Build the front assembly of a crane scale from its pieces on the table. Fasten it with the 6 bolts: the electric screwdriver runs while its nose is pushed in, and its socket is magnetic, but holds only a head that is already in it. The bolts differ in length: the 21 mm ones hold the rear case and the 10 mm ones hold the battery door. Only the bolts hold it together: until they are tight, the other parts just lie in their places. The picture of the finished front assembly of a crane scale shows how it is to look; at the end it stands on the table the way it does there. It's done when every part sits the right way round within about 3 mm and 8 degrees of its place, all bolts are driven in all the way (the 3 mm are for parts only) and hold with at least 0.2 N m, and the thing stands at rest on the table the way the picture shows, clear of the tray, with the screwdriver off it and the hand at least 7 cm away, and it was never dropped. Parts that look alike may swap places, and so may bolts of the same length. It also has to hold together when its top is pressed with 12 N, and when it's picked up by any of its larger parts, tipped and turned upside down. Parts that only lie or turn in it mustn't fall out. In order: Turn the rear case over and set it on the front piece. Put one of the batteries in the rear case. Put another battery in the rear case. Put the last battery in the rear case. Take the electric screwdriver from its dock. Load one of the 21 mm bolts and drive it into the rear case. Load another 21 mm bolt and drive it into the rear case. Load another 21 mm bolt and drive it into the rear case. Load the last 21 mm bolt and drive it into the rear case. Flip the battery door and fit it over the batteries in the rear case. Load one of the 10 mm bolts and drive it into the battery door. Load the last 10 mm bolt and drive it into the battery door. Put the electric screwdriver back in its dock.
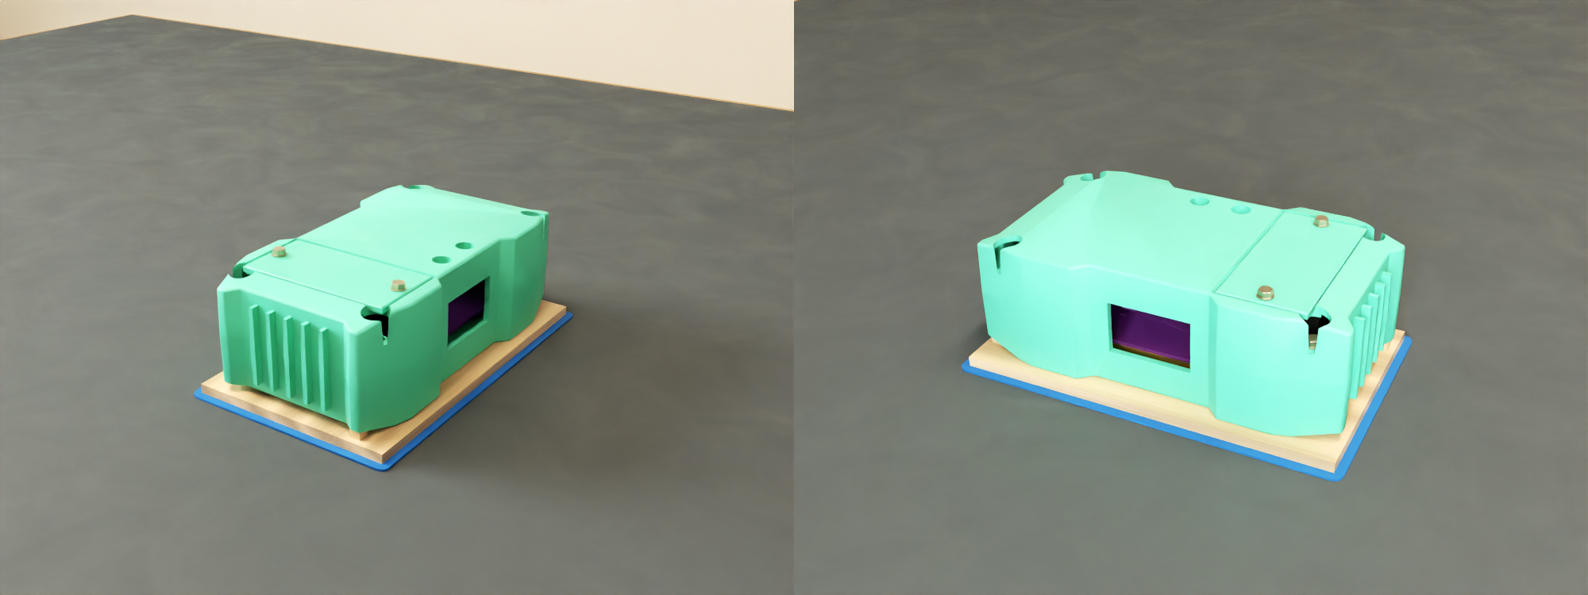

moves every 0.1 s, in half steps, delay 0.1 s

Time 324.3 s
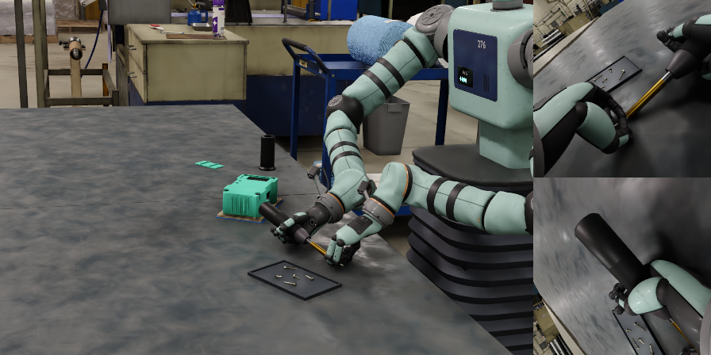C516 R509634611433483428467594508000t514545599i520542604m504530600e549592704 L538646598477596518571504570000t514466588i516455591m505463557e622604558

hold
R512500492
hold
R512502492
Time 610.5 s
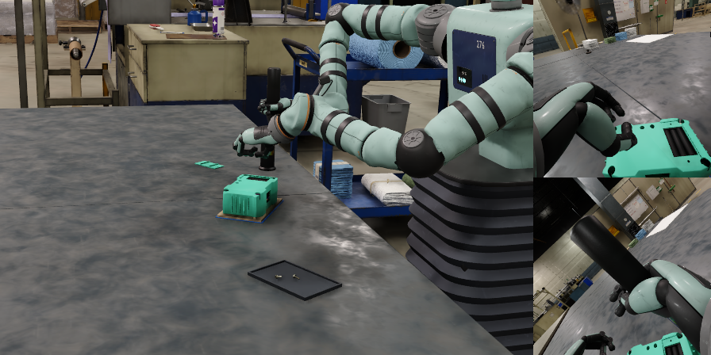C516 R500589695449497414414504551000t512549597i519538602m503527599e551542772 L494612671489581558599511505005t515474590i515448592m505464562e573587592

L503496501 B501484500
B501477501
B501471501
B501465501
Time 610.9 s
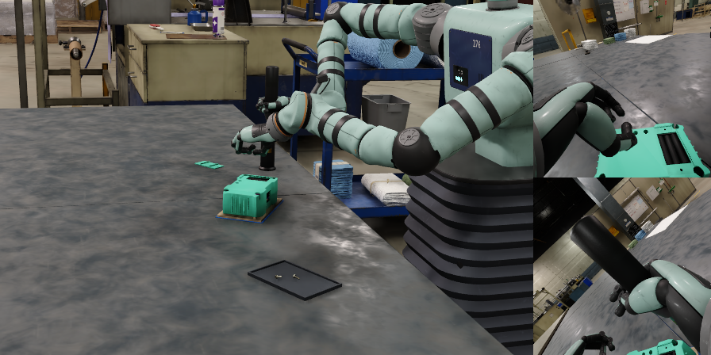C516 R498589701449497414414504551000t512549597i519538602m503527599e550542778 L492612676488581558599511505005t515474590i515448592m505464562e571587599

B502460501
B502454501
R503496501 B502449500
B502445501
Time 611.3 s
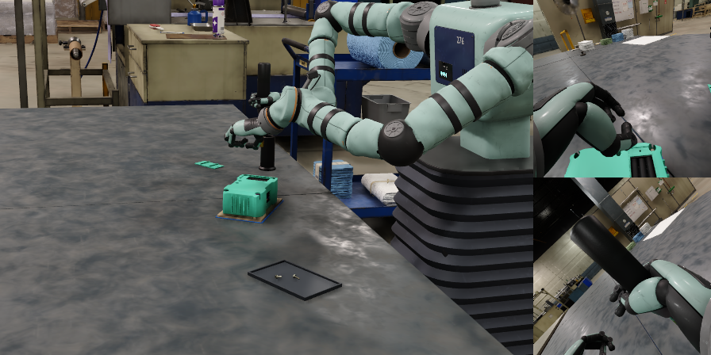C516 R493589717450497414414504550000t512549597i519538602m503527599e544542794 L487612693488581558599511505005t515474590i515448592m505464562e567587615

B502441501
B503437501
B503434501
B503431501
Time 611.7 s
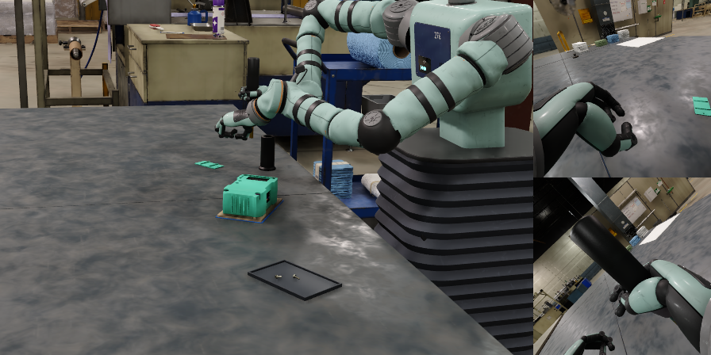C516 R485589742450497414414504550000t512549597i519538602m503527599e537542819 L480612717488581558599511505005t515474590i515448592m505464562e559587640

B503430501
Rt500513493 B503429502
B503428502
Rt500513492 B502428501
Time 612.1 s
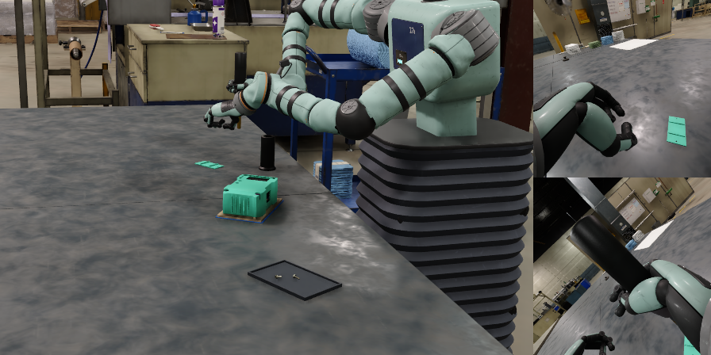C516 R476589772450497413413504550000t512549597i519538602m503527599e527542848 L471612747488581558599511506005t515473590i515448592m505464562e551587669

B502430501
B503431501
B503432501
B503435502
